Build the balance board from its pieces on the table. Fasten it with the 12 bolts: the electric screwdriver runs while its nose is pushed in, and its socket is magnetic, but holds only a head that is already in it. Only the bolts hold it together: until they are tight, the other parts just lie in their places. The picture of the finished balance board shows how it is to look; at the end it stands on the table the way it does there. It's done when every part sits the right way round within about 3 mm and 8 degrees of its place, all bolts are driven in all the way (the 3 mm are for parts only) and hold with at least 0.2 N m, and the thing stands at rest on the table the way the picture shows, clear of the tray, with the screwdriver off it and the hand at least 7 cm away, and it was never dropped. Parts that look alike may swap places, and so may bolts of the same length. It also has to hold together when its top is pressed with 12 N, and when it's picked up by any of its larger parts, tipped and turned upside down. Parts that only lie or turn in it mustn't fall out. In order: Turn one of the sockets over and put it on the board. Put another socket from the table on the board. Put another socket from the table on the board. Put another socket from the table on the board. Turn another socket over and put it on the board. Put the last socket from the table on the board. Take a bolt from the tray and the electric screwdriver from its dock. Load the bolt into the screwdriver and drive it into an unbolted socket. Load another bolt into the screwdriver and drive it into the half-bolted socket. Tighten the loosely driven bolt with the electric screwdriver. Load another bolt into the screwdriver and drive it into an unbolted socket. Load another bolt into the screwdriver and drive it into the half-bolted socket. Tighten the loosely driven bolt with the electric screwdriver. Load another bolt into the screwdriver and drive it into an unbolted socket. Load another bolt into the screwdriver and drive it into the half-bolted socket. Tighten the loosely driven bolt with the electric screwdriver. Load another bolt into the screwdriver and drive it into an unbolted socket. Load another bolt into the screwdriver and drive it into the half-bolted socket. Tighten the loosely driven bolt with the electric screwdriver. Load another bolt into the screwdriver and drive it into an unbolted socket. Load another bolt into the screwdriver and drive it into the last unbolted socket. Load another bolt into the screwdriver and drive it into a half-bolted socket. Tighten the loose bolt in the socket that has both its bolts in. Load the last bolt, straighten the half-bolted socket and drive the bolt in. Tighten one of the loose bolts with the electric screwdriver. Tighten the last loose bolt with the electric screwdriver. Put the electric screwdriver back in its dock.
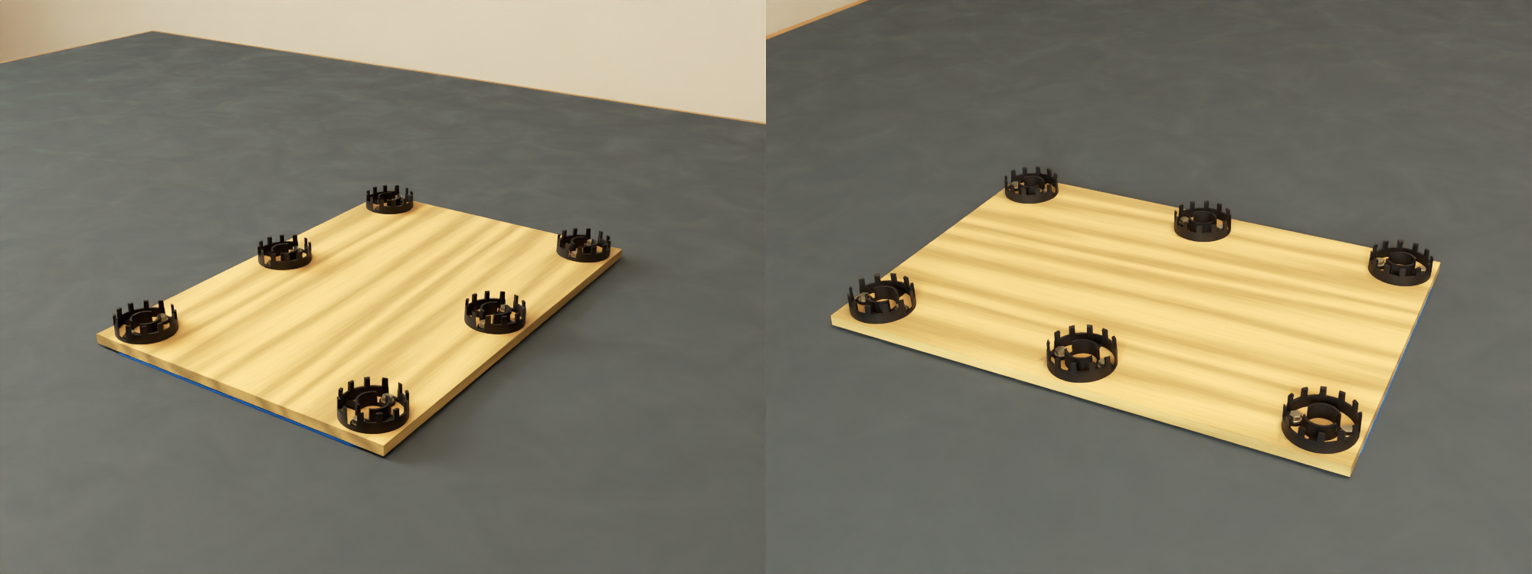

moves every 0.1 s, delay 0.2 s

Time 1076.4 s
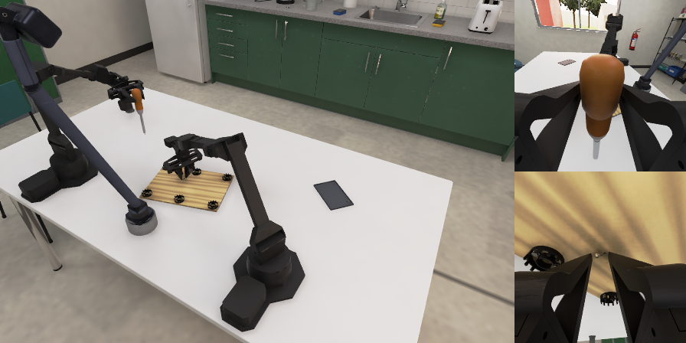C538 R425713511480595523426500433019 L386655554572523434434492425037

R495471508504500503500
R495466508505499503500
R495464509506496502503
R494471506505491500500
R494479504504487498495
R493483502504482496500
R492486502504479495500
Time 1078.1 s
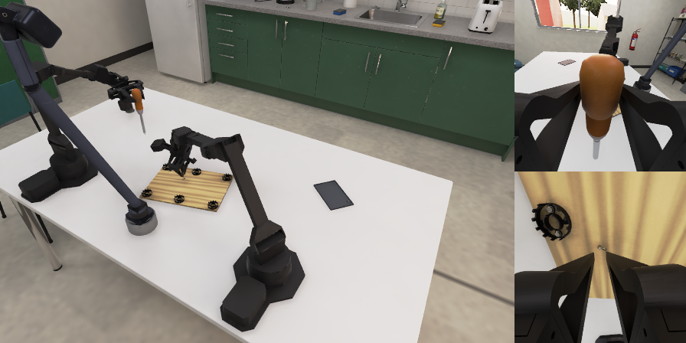C538 R425709510487598515486513402014 L386655554572523434434492425037

R494489501502476495500
R494489501502475495497
R494489501502475496507
R495489501502475496500
R495489501501475496500
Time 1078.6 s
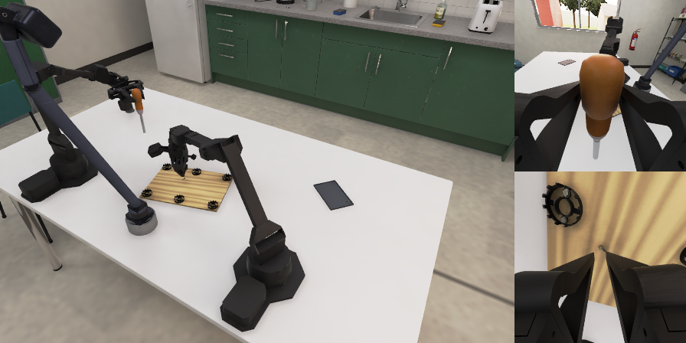C538 R425709510491599512516513402012 L386655554572523434434492425037

R495489501501475496500
R495488500501475497500
R495488501501476497500
R495490501501478498503
R495493500500481498500
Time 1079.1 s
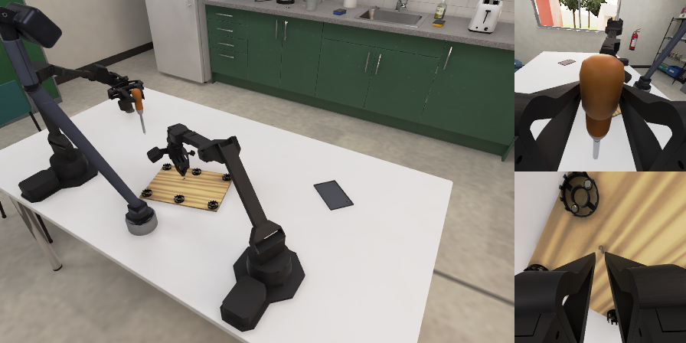C538 R425709509495600508549509413011 L386655554572523434434492425037

R496497498500485499495
R496500496500489499500
R495500497
R495501497
hold
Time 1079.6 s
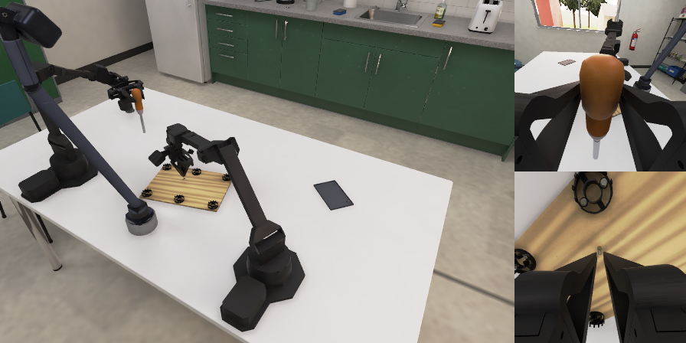C538 R426710509498600505569505428008 L386655554572523434434492425037

hold
hold
hold
hold
hold
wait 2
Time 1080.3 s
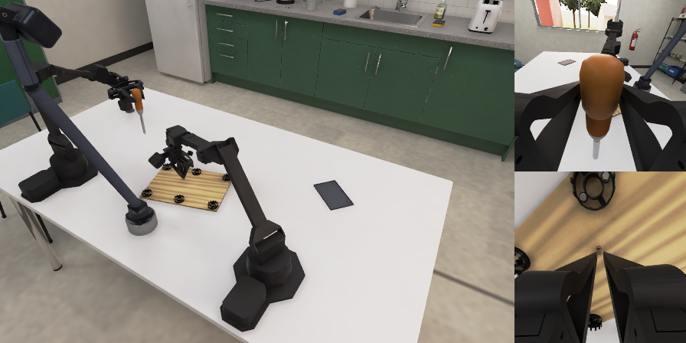C538 R425711508498600505570505429008 L386655554572523434434492425037

hold
hold
hold
hold
hold
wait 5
